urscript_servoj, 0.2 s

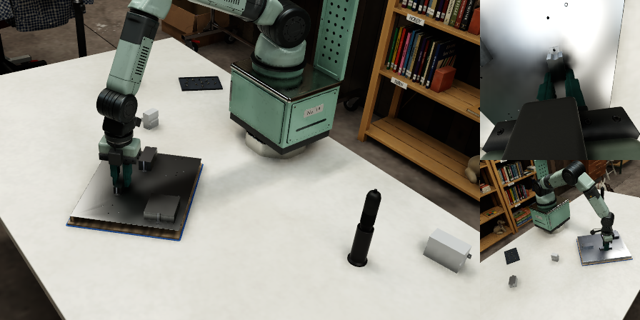R joints 11 60 16 93 -28 31 -23, 517 -27 804, 0 0 -100, 71 -71 0, 20. Camera 1040 1033 1687, -54 -62 -57, -78 62 7
servoj([0.1901, 1.0535, 0.2789, 1.6245, -0.4845, 0.5355, -0.3999])
rq_move(202)

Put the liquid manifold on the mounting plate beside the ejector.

servoj([0.1890, 1.0555, 0.2776, 1.6237, -0.4851, 0.5339, -0.3991])
rq_move(255)
